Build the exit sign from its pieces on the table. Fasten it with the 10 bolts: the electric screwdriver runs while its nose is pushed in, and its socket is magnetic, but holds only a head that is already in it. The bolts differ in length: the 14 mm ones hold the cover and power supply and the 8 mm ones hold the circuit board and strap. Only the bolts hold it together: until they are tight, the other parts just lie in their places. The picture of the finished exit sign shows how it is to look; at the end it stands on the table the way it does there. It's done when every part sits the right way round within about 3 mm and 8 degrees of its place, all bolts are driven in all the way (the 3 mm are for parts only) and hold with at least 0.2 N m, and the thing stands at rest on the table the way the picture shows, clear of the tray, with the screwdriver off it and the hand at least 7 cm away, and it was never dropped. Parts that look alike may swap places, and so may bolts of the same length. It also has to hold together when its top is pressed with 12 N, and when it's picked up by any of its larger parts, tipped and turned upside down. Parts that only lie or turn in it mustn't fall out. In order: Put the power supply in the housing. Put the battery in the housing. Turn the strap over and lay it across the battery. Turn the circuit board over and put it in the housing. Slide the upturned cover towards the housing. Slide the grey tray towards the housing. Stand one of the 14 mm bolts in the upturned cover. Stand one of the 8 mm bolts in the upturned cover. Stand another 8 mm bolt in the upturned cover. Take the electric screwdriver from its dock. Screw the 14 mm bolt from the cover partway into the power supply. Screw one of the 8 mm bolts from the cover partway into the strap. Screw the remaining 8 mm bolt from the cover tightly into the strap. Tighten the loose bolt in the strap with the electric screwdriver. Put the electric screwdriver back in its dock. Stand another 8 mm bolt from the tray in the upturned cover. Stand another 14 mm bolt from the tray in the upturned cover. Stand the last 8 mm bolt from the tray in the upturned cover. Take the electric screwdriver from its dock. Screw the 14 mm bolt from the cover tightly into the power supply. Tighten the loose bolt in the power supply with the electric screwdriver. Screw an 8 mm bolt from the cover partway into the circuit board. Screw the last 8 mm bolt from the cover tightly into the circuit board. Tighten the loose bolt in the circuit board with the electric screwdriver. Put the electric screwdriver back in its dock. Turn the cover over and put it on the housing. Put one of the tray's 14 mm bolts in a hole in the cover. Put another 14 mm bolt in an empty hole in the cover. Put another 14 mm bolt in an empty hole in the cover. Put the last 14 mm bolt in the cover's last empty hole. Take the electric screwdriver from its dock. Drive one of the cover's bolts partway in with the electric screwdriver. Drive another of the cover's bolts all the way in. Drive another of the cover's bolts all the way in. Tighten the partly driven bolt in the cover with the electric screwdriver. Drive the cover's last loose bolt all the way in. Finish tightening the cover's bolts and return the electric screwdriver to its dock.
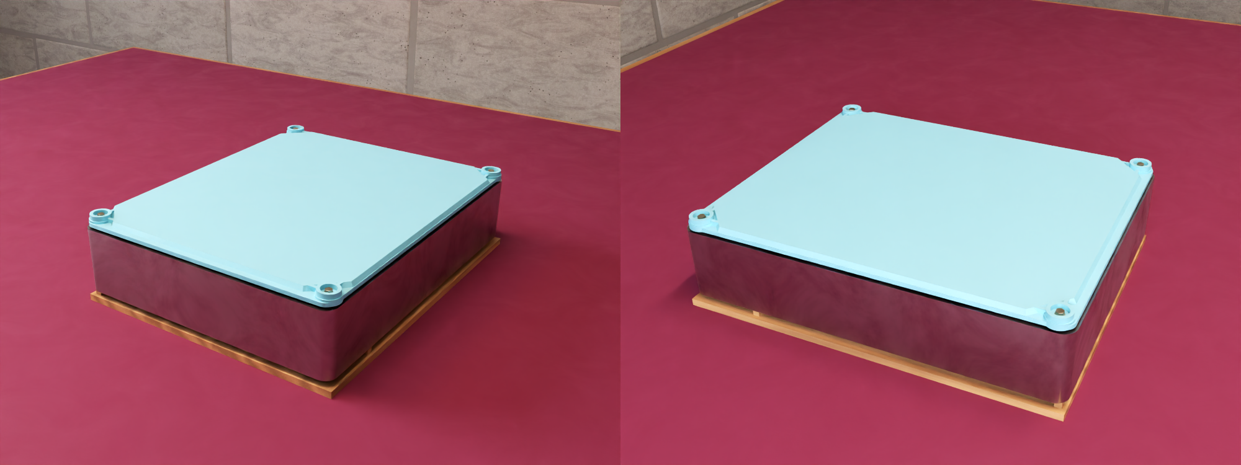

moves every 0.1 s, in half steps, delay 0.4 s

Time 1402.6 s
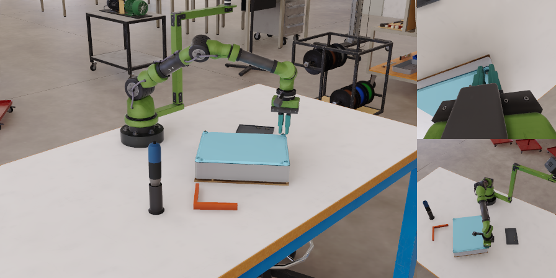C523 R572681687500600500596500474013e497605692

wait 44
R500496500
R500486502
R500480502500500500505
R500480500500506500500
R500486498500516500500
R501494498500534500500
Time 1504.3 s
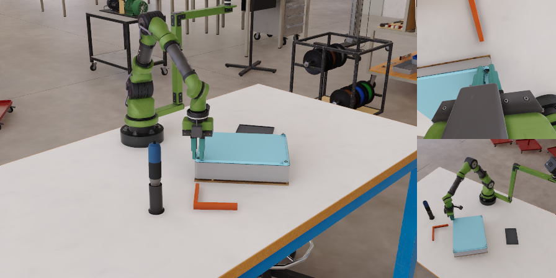C523 R496680632500600500400500508013e456581685

R452448435479512505540
R443448423473514507534
R439446418471514507500
R441444415471514507500
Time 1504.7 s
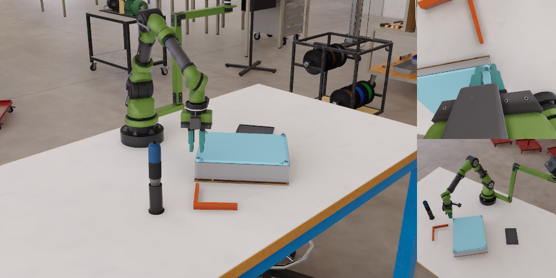C523 R493670627499600495401499511036e454579688

R439446416471514507500
R442448421472512505500
R448450430474512504500
R457458442479510505500
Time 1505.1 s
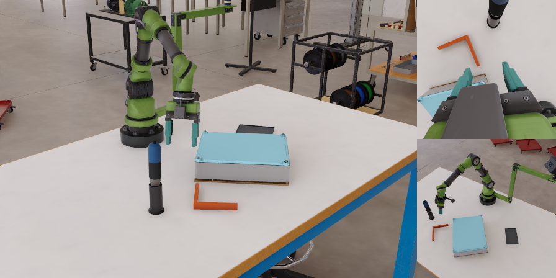C523 R480658609492596475402498522070e452578690

R472472459486508503500
R484484477492504502500
hold
R500498498
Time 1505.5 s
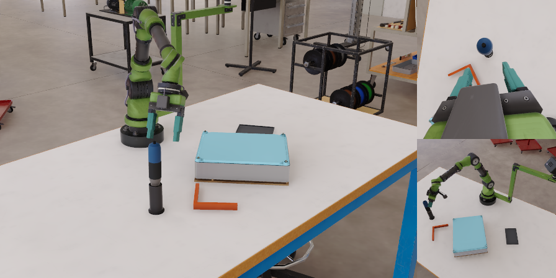C523 R469648594486590458405500531070e451578689

hold
hold
hold
hold
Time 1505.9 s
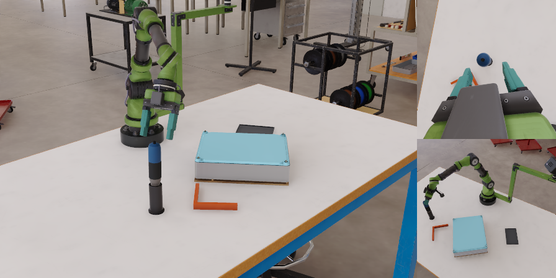C523 R467646591485588456405500532070e451578688

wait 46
R500504498500500500488
R498518492
R498534484
R497544478e499516471
R496550474
R493554473
R492552475
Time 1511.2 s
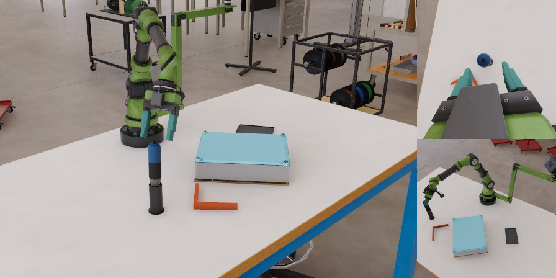C523 R467648590485588456405500532058e452579686

R491542480
R494532483
R498518490
hold
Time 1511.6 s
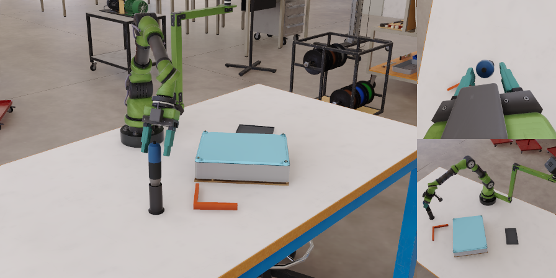C523 R465660584485588456405500532058e452584679

hold
hold
hold
R500500500500500500460
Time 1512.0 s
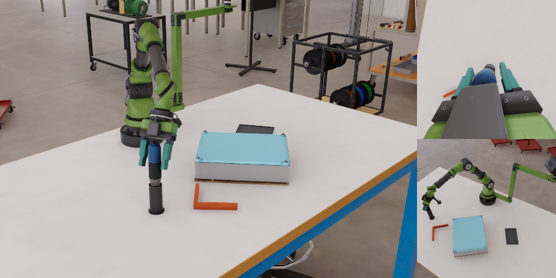C523 R464665581485588456405500532058e453586676

R500500500500500500460
R500500500500500500460
hold
R500500500500500500460
R500500500500500500460
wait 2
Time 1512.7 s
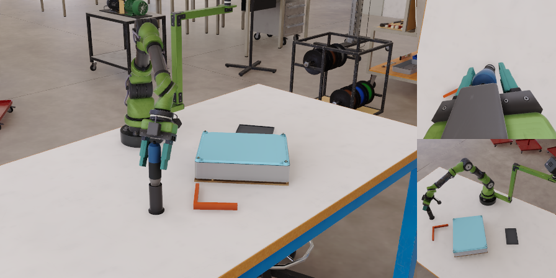C523 R464665581485588456405500532041e453586676

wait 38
R500496500
R500482500
R502464501
R502444501
R502432501
R500430502
R500436500
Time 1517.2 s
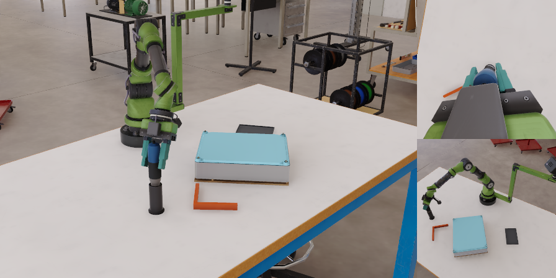C523 R464663581485588456405500532041e452585677

R498436500
R499434504
R508438515
R519452528
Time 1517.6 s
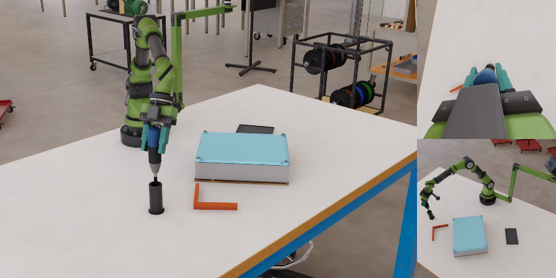C523 R465650582485588456405500532041e451583680

R535478553500498500500
R547498575500496500500
R553502584
R551500584500496500500
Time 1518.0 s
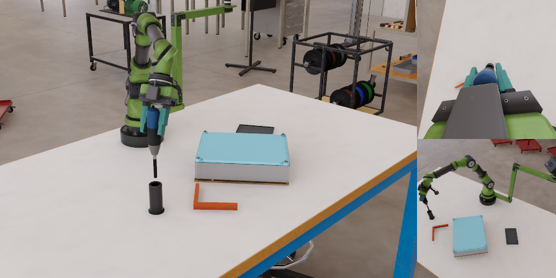C523 R466637584485588456405500532041e451580684

R551500584
R553500584502496500500
R557498585
R557498583500496500500
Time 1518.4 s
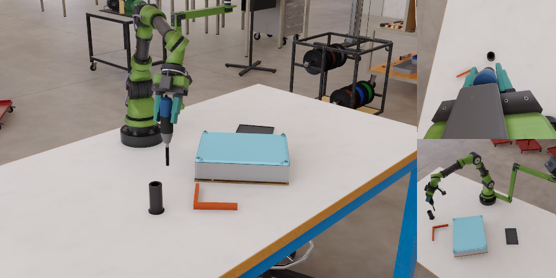C523 R476636600486588455405500530041e451575697

R549500577
R538504565500498500500
R524514540
R510520516
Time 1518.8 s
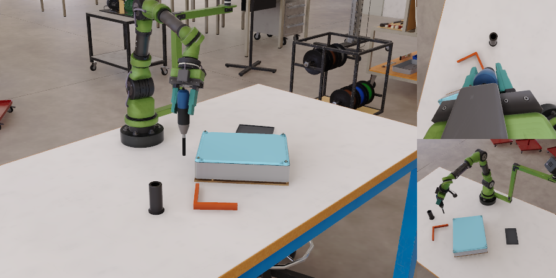C523 R488636618487588455404500527041e449572707

hold
R500502500
hold
R500498500
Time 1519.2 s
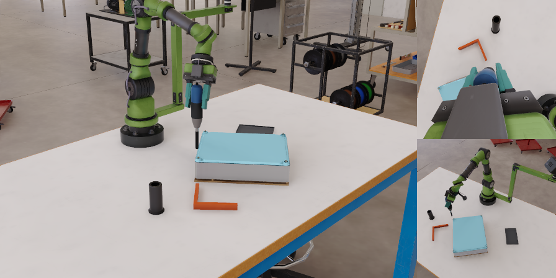C523 R495638630488588454403500526041e448572710

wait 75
R500502502
R503510503
R503514505
R504514507
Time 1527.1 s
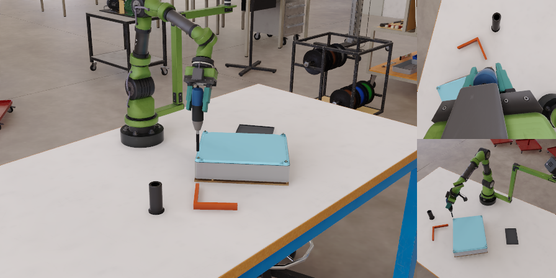C523 R495639630488588454403500526041e448572710

R503510505
hold
R500500502
hold
